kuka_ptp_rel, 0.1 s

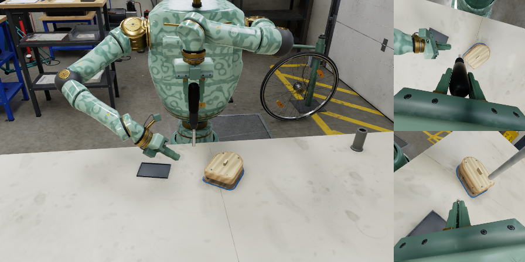R joints 65 53 -83 104 -83 50 -123, 435 -115 75, -3 76 -65, 69 48 53, 2. L joints 106 2 -79 83 142 -128 128, 454 -51 313, 0 0 -100, 0 100 0, 35. Torso joints 294. Camera 1355 -145 756, -84 10 -53, 11 99 0

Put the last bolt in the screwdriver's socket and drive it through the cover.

R: PTP_REL {A1 -2.85, A2 -0.38, A3 2.42, A4 -1.59, A5 5.49, A6 -0.16, A7 -0.60}
R: GRIP(3.4)
L: GRIP(24.6)
